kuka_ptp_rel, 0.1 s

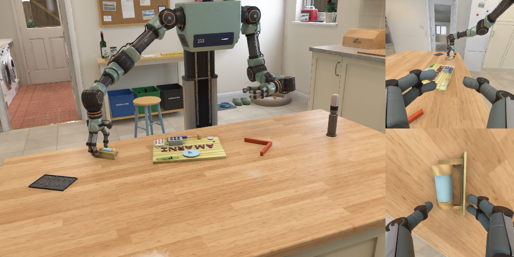R joints 10 52 53 54 -78 10, 381 -659 34, -2 1 -100, 77 -64 -2, 65, tips 0 -41 146, 12 41 147, -12 41 147. L joints -3 8 97 93 -89 4, 404 48 207, 0 -100 -9, -100 0 0, 44, tips 0 31 130, 12 -30 131, -12 -30 131. Torso joints 762. Base. Camera 1841 -713 617, -89 30 -34, 33 94 -4

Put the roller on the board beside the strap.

R: PTP_REL {A1 0.51, A2 -0.38, A3 -0.86, A4 -0.39, A5 0.18, A6 -0.50}
R: GRIP(65.1)
L: GRIP(44.8)
